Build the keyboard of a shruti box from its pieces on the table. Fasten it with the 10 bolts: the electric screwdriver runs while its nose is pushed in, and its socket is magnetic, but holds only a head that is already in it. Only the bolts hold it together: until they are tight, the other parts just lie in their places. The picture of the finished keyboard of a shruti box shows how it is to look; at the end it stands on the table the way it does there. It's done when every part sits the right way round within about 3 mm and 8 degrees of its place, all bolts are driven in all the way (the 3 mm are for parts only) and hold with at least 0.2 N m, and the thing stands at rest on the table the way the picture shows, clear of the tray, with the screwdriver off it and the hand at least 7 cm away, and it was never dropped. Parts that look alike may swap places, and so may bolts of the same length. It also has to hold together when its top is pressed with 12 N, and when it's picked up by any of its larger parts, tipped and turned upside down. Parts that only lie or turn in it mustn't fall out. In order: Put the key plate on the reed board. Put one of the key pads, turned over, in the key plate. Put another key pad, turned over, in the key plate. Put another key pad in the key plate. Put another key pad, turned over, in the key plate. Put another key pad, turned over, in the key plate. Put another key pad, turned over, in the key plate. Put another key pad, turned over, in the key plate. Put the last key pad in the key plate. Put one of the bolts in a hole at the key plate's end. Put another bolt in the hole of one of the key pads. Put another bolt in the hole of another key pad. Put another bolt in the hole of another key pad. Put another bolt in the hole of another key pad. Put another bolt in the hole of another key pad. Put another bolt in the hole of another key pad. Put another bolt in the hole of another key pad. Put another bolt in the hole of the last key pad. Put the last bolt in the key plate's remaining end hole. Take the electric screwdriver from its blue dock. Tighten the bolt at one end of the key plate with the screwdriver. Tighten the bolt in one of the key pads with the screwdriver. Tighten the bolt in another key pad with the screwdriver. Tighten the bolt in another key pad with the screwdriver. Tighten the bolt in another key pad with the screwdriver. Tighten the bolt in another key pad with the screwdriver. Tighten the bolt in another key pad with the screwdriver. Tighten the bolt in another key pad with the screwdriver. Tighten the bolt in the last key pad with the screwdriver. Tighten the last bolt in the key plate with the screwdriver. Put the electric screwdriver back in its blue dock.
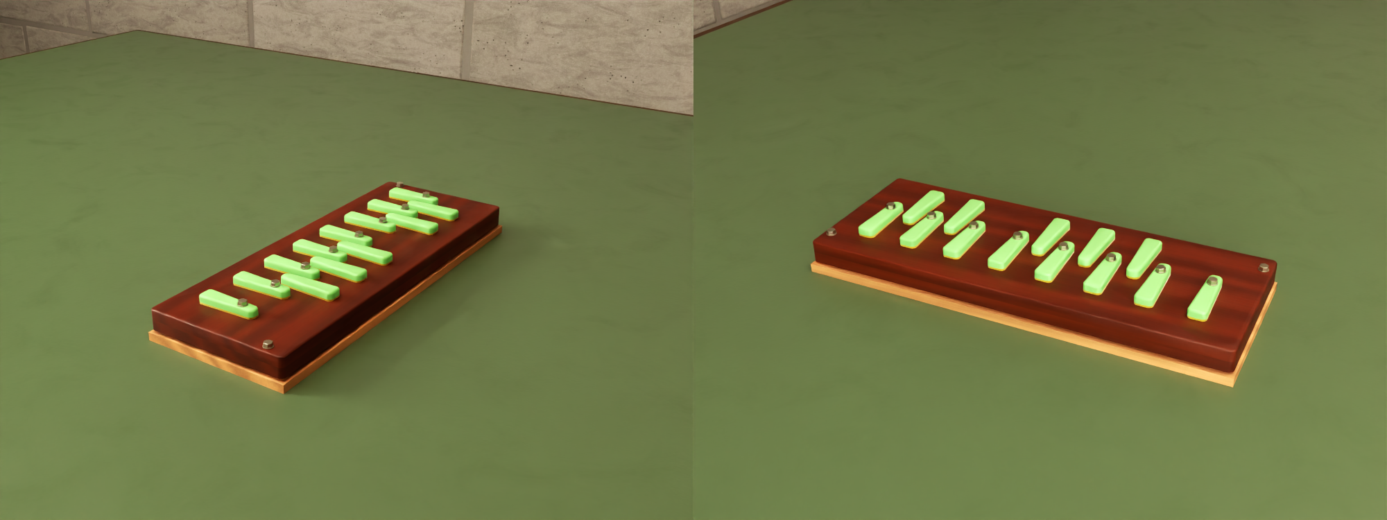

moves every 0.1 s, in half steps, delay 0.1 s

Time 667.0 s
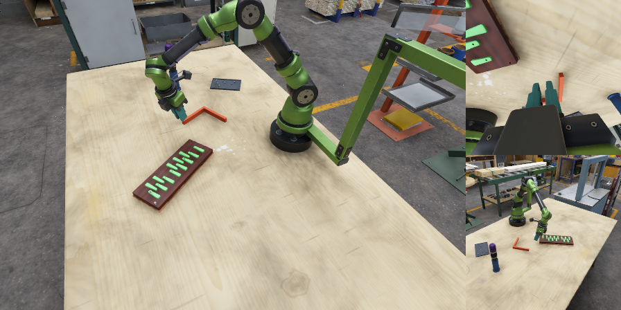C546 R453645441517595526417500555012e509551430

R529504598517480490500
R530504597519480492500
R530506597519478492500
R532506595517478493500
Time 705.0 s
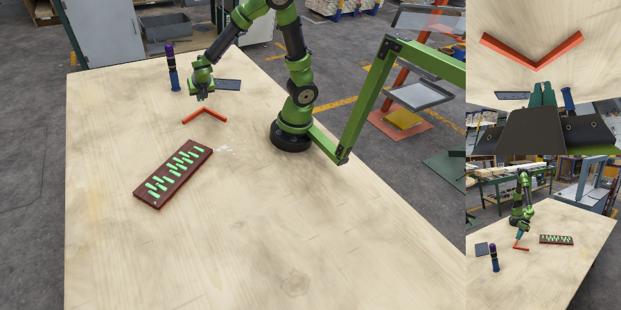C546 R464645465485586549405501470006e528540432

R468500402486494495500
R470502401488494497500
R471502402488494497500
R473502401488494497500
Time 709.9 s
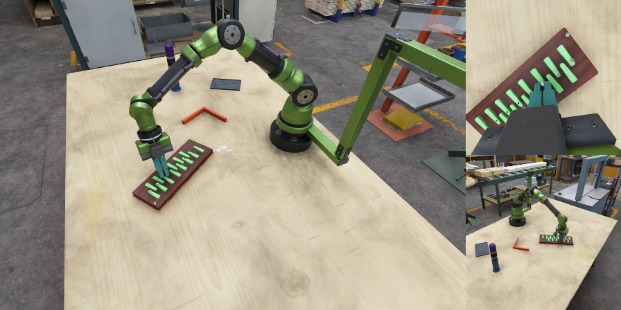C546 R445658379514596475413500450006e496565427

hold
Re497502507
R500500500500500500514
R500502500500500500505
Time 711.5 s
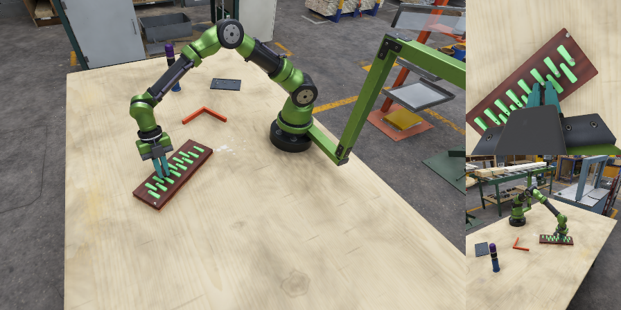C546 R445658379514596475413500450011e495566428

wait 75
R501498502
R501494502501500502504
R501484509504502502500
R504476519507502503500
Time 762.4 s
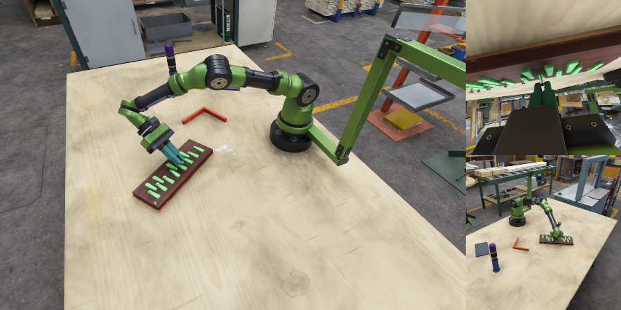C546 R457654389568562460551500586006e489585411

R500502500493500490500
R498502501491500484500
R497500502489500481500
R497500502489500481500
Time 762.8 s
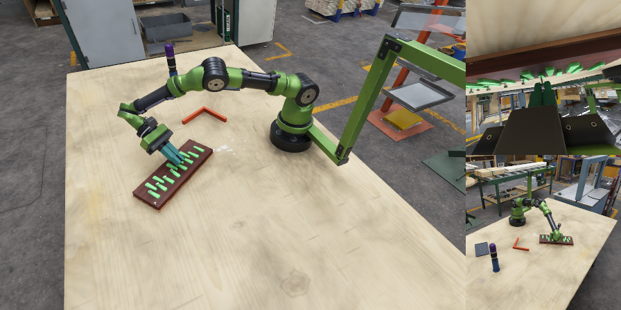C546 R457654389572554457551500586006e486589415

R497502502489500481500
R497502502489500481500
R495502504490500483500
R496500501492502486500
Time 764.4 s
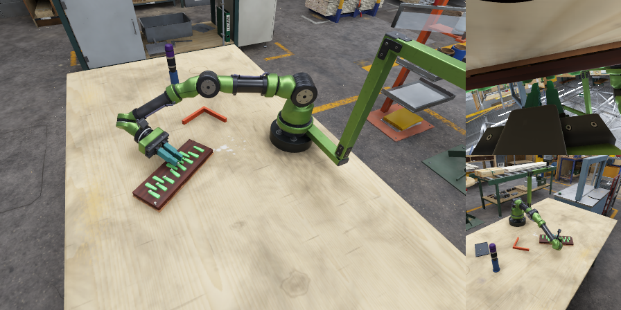C546 R456654390582532452551500586015e480606431

hold
hold
hold
hold
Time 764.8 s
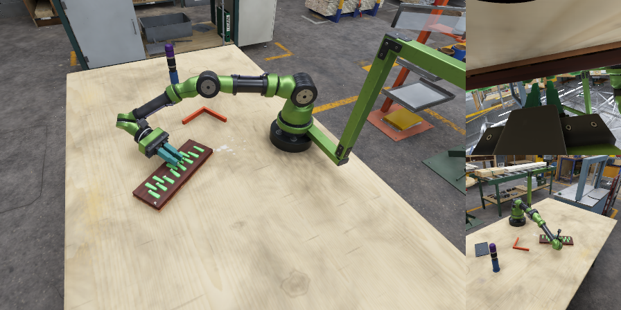C546 R456654390582532452551500586015e480606431

hold
hold
hold
hold
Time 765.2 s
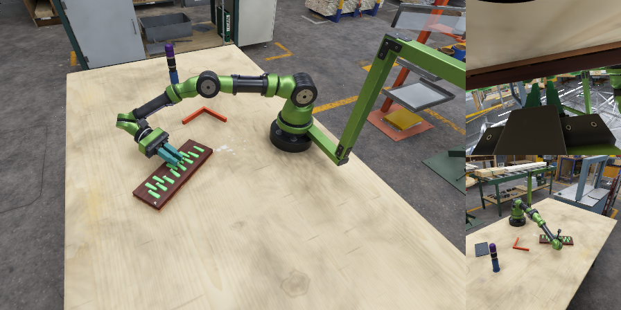C546 R456654390582532452551500586015e480606431

hold
hold
hold
hold
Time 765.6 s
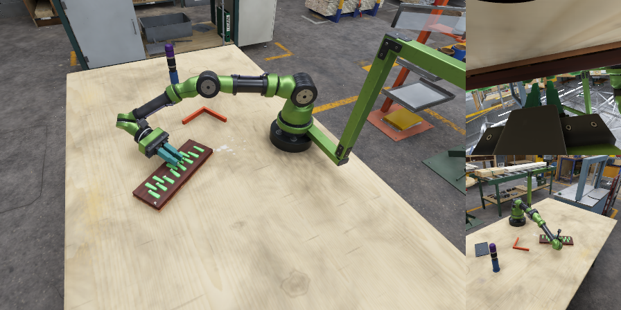C546 R456654390582532452551500586015e480606431

hold
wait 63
R500496500500500500503e500494507
R502486503501506502500
R501478509502516503500e507440520
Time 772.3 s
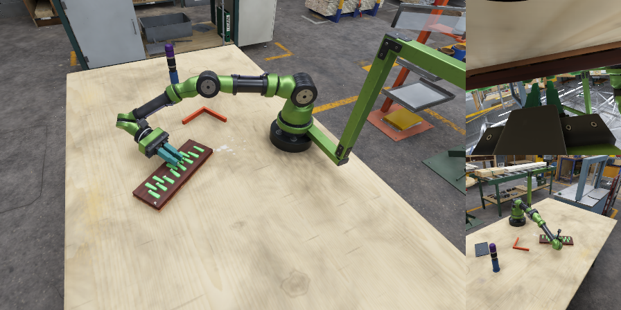C546 R456653390582532452551500586015e480606431

R500474520505530506500
R499472530506542508494e529390536
R499474540510554510500
R500478547511562509500
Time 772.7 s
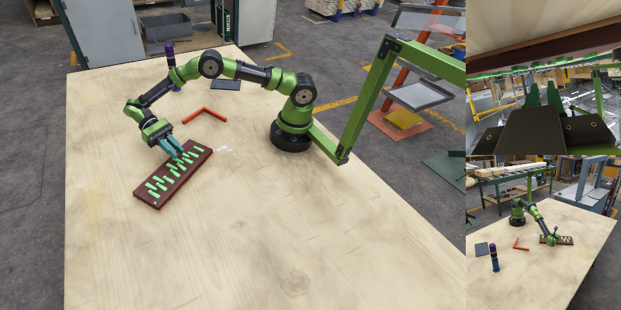C546 R456648395566537435571500571018e486582438

R501482556513566508504
R500486562515566507515
R501490566514564505500
R502492570515564504500
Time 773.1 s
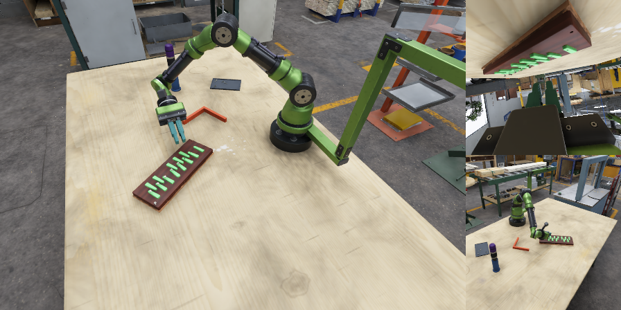C546 R456644407526548416596500530016e498562442

R504492574516566501489
R505494575516566498500
R506496580515564497500
R507498581515564497500
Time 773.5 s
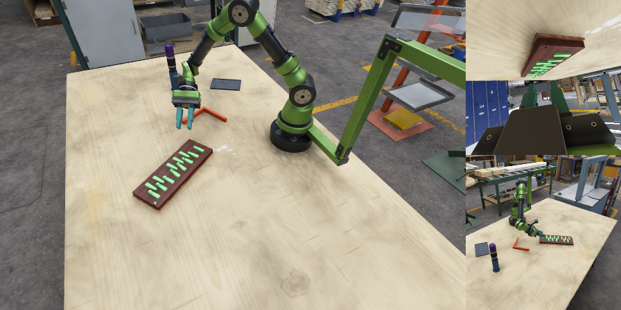C546 R457643421490556418599499487027e508552443

R509500585515564494500
R511500586514566492500
R512500588513566491500
R513500589512566489500
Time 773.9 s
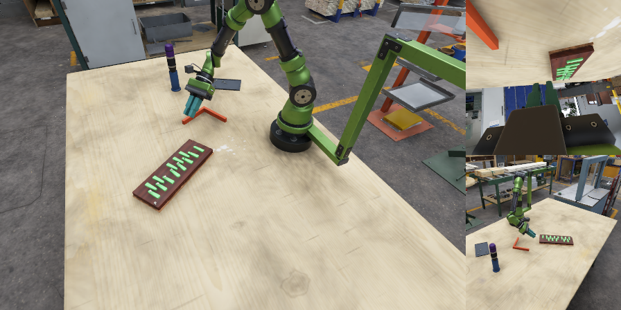C546 R459642439457565438582499442012e520545441

R513500589511564487500
R515502588509564486500
R518504586507564485500
R519504588507566485500
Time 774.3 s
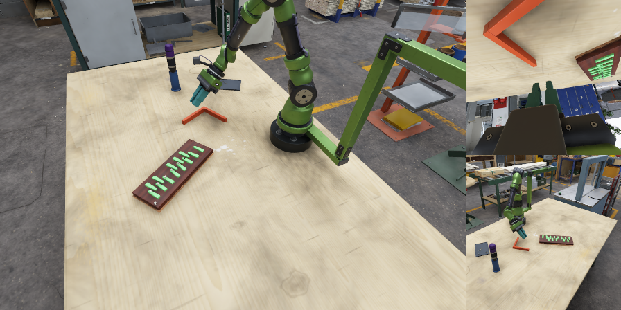C546 R461643458440574469545499411012e529540440

R521506586504566485500
R521506586503564483500
R523508587501566484500
R523508587499568486500
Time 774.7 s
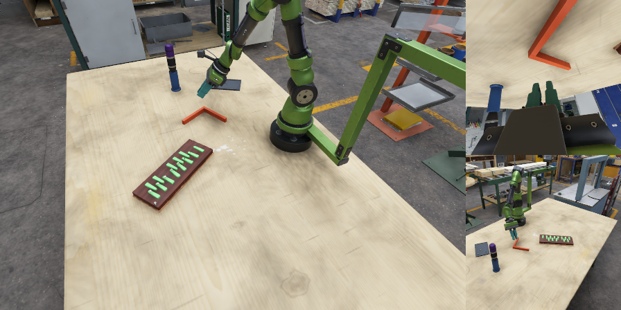C546 R466644477442581500499499400012e533538438

R524510584497566485500
R524510584494566485500
R523512580492568486500
R524512577491568487500
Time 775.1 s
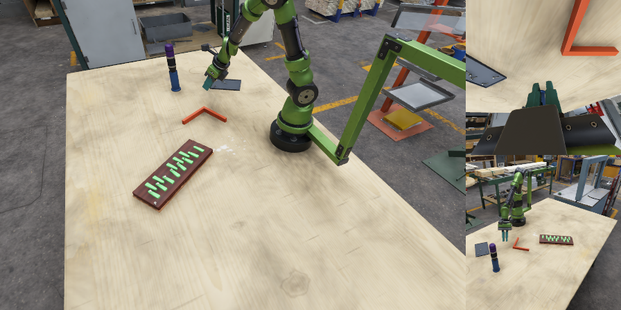C546 R471646495457587523452499412012e526541435

R526514573489568488500
R526514570489568491500e399580477
R524516567487566492500
R523518565488566494500
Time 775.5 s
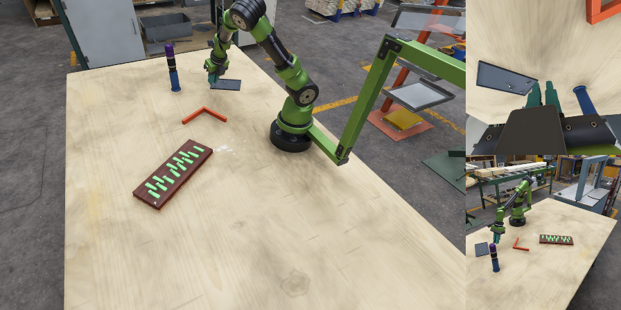C546 R476649511479592532416499445012e506554429

R523520562486566495500
R522520558485566496500e444576545
R519522550484564499500e447590546
R517526544486560501500e450600544
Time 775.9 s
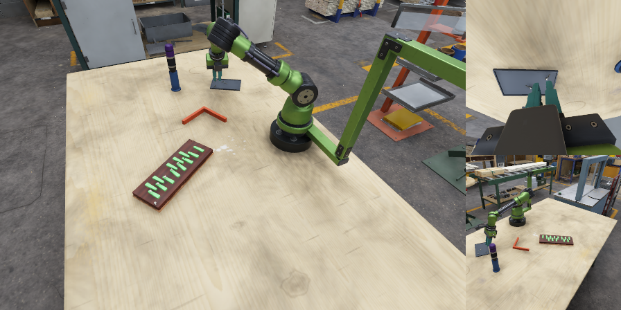C546 R481653524497596527400500491012e491571436

R513528535490552503500e463596541
R509526526491542501500e477576536
R503520515494528502500e486552525
R501514509497516502500e492536513
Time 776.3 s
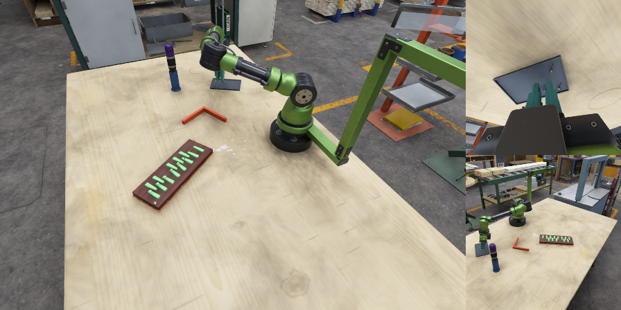C546 R484658532506598518404501529012e483590445

R501508504
hold
hold
hold
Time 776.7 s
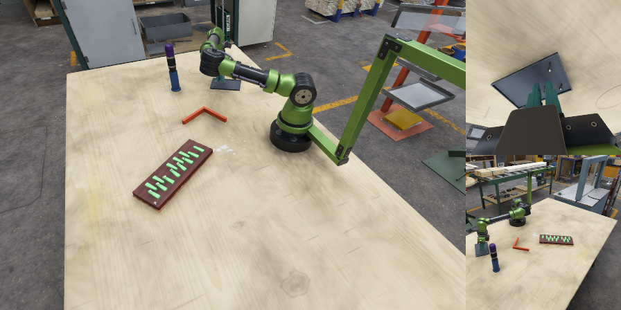C546 R484660533506599516407500536012e482595447

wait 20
R503500508
R508504521
R513508535
R515512541
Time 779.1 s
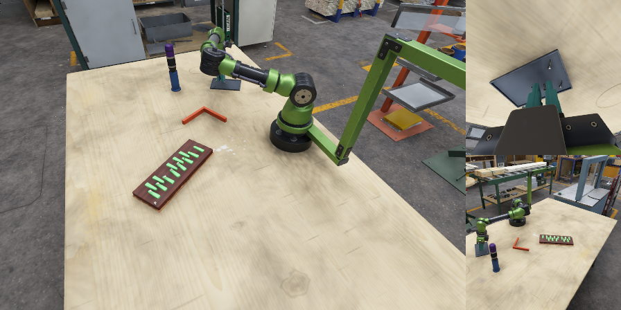C546 R485661535506599516407500536012e482595448

R512514533
R506516518
R500514507
R501510502
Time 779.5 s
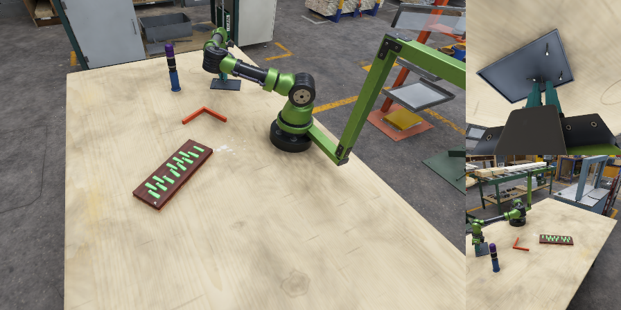C546 R487663542506599516407500536012e484597455

R500506500502502499488
hold
R500500500500500500500
hold
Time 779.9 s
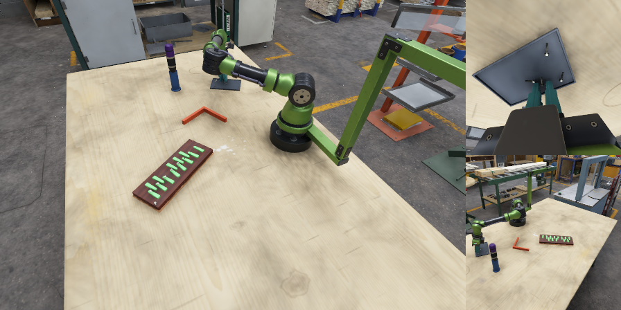C546 R487665542507598516407500537012e483598455

hold
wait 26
R500498500
R499492498500498500500e499504496
R498480494502492499500e496502488
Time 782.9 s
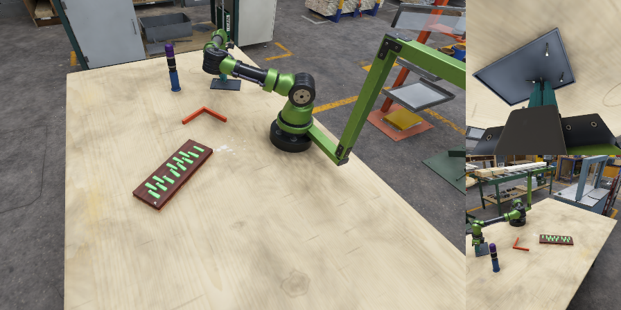C546 R487665542506599516407500536006e483598455

R496468488504482499500
R493460480507470500500
R491456470509458499500
R487458458510446497500
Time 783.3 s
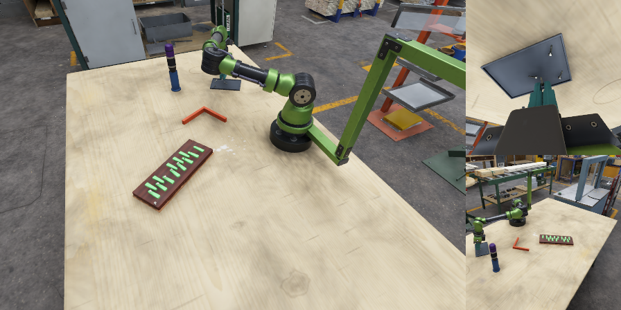C546 R486658539504598521402499520006e483593447

R482462448512438499500
R481468442513434501500
R479474436512434503500
R477480430512434503500
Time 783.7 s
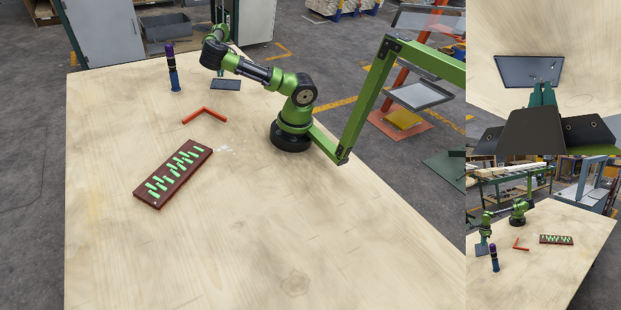C546 R483650527492595529403499475006e487580432

R476482426512432506500
R476482423510432507500
R475484422510432507500
R475488417510434510500
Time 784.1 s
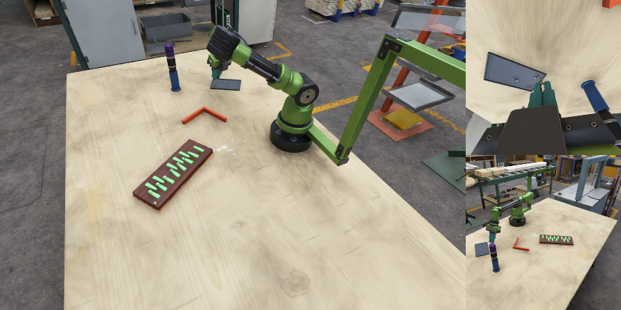C546 R478646512472592529427499432006e497565420

R475490414507434513500
R475492414505434511500
R475492414504434512500
R474494410502434513500
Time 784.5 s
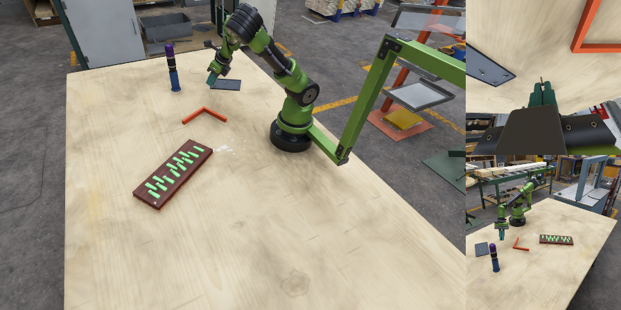C546 R473644496456588518461500408006e508555418

R476496409502434513500
R475498407499434513500
R478498408497434512500
R479498406495434514500
